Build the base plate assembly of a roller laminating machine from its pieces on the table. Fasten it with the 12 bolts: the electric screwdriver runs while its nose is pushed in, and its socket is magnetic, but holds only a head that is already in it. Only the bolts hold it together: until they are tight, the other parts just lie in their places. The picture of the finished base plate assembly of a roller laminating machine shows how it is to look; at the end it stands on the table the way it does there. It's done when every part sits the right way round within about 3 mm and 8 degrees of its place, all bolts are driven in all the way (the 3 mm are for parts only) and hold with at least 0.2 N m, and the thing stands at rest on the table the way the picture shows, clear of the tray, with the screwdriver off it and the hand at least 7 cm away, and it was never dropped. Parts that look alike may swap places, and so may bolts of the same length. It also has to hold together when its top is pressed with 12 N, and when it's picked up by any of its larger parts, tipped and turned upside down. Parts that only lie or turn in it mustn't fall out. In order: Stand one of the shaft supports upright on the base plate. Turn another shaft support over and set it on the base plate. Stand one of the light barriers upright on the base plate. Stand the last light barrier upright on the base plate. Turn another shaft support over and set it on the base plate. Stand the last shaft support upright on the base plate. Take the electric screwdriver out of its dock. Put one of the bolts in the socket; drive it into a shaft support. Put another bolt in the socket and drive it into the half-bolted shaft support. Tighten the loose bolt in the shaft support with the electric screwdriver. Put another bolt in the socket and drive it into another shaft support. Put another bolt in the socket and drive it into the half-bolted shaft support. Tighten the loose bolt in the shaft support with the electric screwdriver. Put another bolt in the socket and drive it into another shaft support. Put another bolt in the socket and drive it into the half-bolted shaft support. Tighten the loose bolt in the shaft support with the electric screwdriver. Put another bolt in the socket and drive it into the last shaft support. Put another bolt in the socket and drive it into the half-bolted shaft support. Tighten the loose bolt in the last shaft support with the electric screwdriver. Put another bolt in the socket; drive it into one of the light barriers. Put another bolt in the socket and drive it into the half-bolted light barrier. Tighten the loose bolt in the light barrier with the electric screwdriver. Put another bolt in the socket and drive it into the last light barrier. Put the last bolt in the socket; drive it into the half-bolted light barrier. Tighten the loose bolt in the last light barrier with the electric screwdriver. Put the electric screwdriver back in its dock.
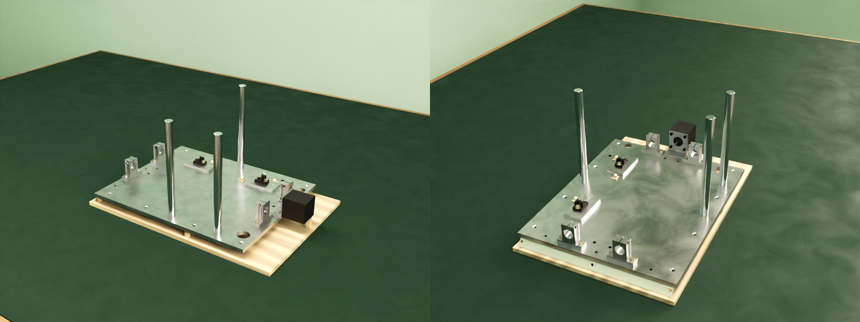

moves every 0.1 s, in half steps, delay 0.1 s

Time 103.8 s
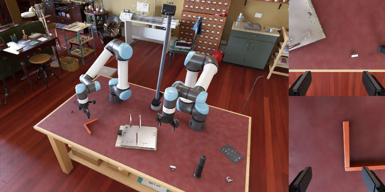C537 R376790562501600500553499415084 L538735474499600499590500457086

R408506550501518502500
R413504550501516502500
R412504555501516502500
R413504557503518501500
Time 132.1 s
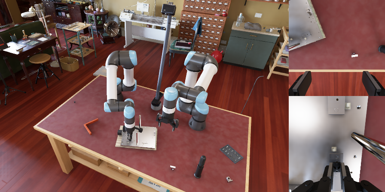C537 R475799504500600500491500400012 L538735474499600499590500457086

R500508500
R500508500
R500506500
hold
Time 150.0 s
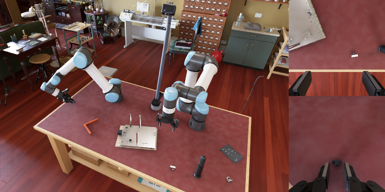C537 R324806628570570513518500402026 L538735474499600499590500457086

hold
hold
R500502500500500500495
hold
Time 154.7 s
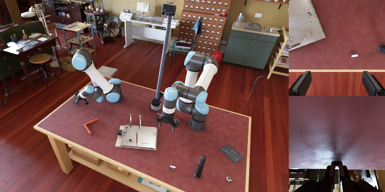C537 R331806627434571524465500406007 L538735474499600499590500457086

hold
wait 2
R500506500499500498516
hold
hold
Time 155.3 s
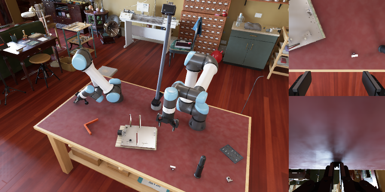C537 R331806627434571524465500406023 L538735474499600499590500457086

hold
hold
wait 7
R500500500
R502496499
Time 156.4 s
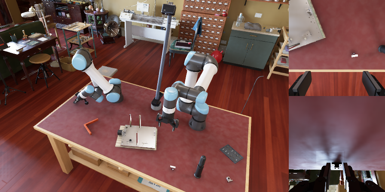C537 R331806627434571524465500406023 L538735474499600499590500457086

R504488499
R506478498
R507472497
R506478498500502500500
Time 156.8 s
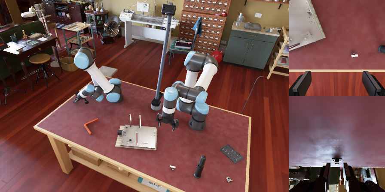C537 R332803627434571524465500406023 L538735474499600499590500457086

R504490499
hold
R500500500
hold
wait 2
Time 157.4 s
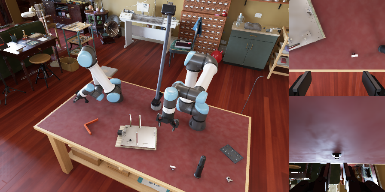C537 R333801627434571525465500406023 L538735474499600499590500457086

R500498500
hold
hold
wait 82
R500500500495504498500
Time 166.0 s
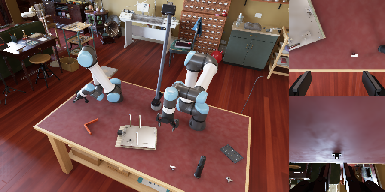C537 R333801627434571525465500406023 L538735474499600499590500457086

R500498500490510496504
R498496501480520493500
R496494501472530490500
R497494503466540486500
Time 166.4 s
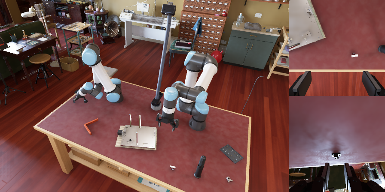C537 R332801627440576523454491412027 L538735474499600499590500457086

R497492503461548483500
R496492501460552482500
R498492501462554481505
R496492501466556479500
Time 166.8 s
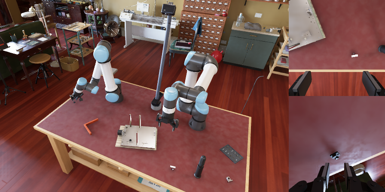C537 R331799628457588519424476440027 L538735474499600499590500457086

R496492501468556479497
R494494502472556479500
R494494502474558478500
R494496502476558477500
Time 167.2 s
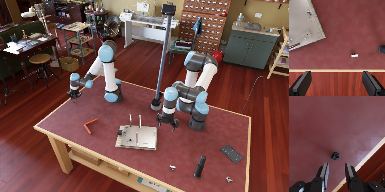C537 R330798628478597511404480483030 L538735474499600499590500457086

R494498502480558478500
R494506502485550480500
R496512501487538484500
R496516501491526489500
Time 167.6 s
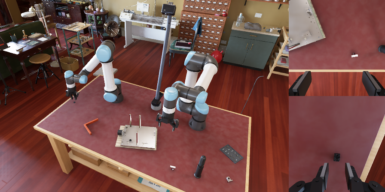C537 R329798628495600503403495525030 L538735474499600499590500457086

R498518501495514493500
R498516501
R500512500500502500500
hold
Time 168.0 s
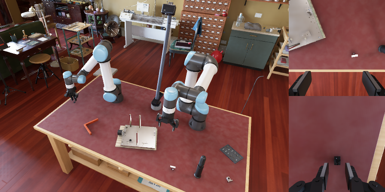C537 R329802628500600500406500534030 L538735474499600499590500457086

hold
R500500500
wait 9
R500502500
R498506501
R498512501
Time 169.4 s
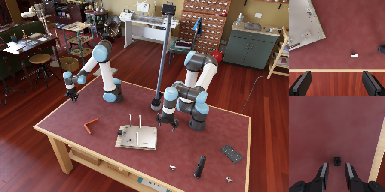C537 R329802628500600500406500535030 L538735474499600499590500457086

R498518501
R500520500500498500500
R500516500500498500482
R500508500
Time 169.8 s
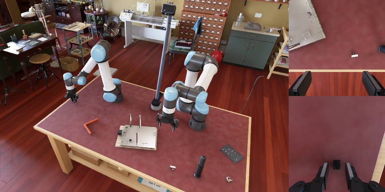C537 R328806628500600500406500534030 L538735474499600499590500457086

hold
hold
R500500500500500500487
hold
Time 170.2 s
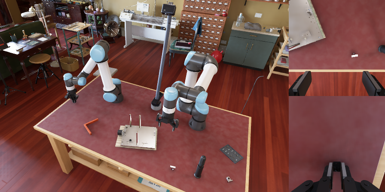C537 R328807628500600500406500534013 L538735474499600499590500457086

hold
hold
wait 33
R500496500
R500488500
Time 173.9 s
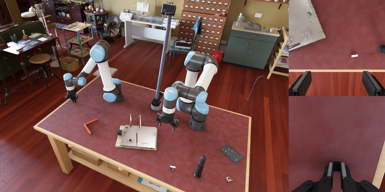C537 R328807628500600500406500534012 L538735474499600499590500457086

R502478499
R503466497500498500500
R508450493500494500500
R515436490500490500500
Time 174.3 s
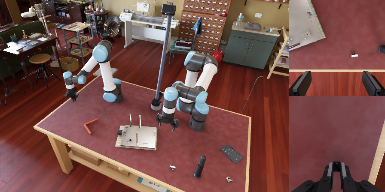C537 R329801628500600500405500533012 L538735474499600499590500457086

R527424481500486500500
R538422472501482497500
R549424465501480497500
R556426458499478498500
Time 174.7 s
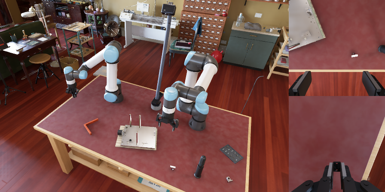C537 R336785623499600500402499521012 L538735474499600499590500457086

R563434453499478498500
R569442451499478498500
R572450447499478496500
R574456444500478496500
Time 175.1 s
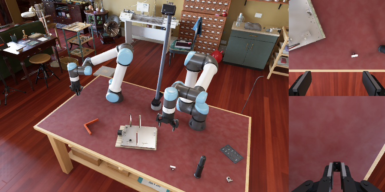C537 R350771613499600500400499505012 L538735474499600499590500457086

R578460443501476497500
R579466444499478498500
R580468442499478498500
R582472441499478496500
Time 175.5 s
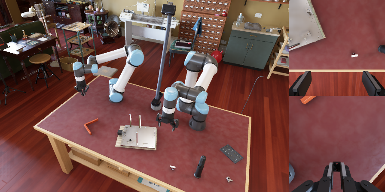C537 R367762601499600501401499488012 L538735474499600499590500457086

R583476438499476496500
R581480439499478498500
R583482438499478498500
R582484441497478499500
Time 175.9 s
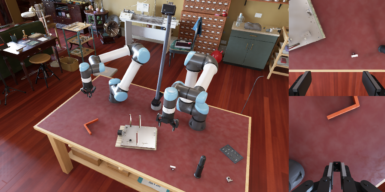C537 R385757587499600501404499472012 L538735474499600499590500457086

R584486440497478497500
R585488438499478496500
R587492437499478498500
R585494438499476498500
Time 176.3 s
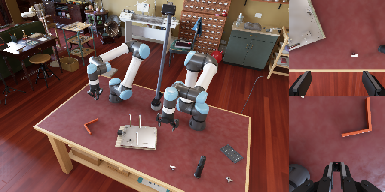C537 R403754574499600501410500456012 L538735474499600499590500457086

R585496438499476498500
R585498438499478498500
R585500438497478497500
R585504438497478497500
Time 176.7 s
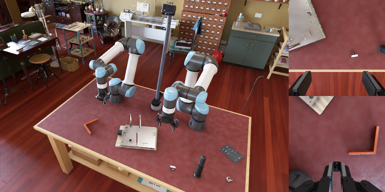C537 R422753561499600501419500441012 L538735474499600499590500457086

R585506438499478498500
R585506438499478498500
R583508438499478496500
R585512438499478496500
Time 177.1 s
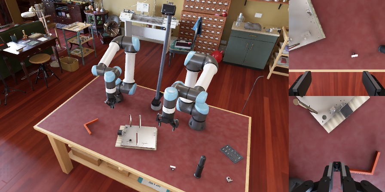C537 R440754547499600501430500429012 L538735474499600499590500457086

R583516438497478499500
R583516438497478499500
R585520438499478498500
R583522438499478498500
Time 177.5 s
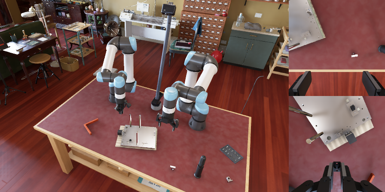C537 R459757534499600501443500418012 L538735474499600499590500457086

R584526440499476496500
R580528442497478497500
R581536439499478498500
R578538443499478498500
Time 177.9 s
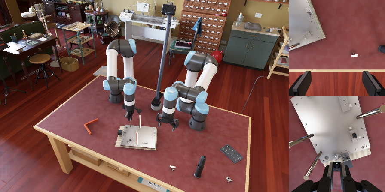C537 R477762521499600500458500409012 L538735474499600499590500457086

R577544445499478498500
R573550447497478499500
R566560450497478499500
R559568454497478497500
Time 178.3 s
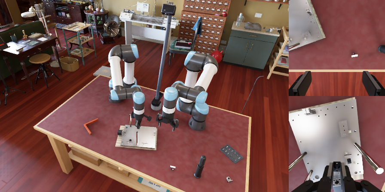C537 R493772509499600501474501404012 L538735474499600499590500457086

R552572462499480496500
R539572469499484498500
R527568481497488499500
R516562487497492499500
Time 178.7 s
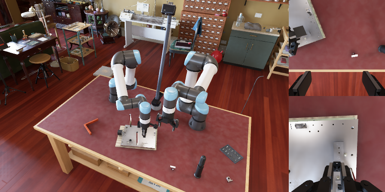C537 R503788502500600501487501401012 L538735474499600499590500457086

R508548493
R502536499500498500500
R500522500
R498514501
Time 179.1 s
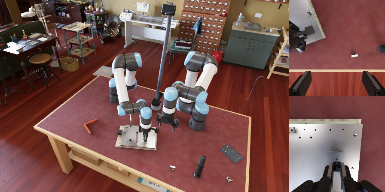C537 R505797501500600500490500400012 L538735474499600499590500457086

hold
R500502500
hold
hold
